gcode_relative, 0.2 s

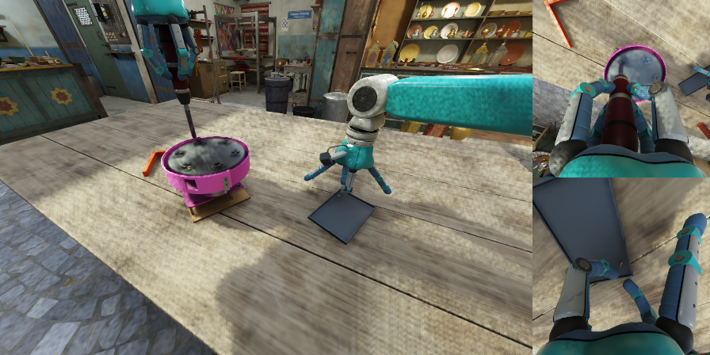R 531 -139 37, 0 0 -100, 98 -17 0, 12, tips 0 -13 111, 92 0 112, 0 13 111, -96 0 109. L 548 239 280, 0 0 -100, 79 -61 0, 23, tips 0 18 122, 19 0 122, 0 -18 122, -16 0 122. Base. Head 7 37. Camera 163 11 325, 79 10 -60, 13 -99 0

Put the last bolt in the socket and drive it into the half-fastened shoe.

T1 G91 G1 X0.0 Y0.0 Z0.0 A0.0 B0.0 C0.0 S12.0
T2 G91 G1 X-0.7 Y0.8 Z-3.7 A0.0 B0.0 C0.0 S7.7
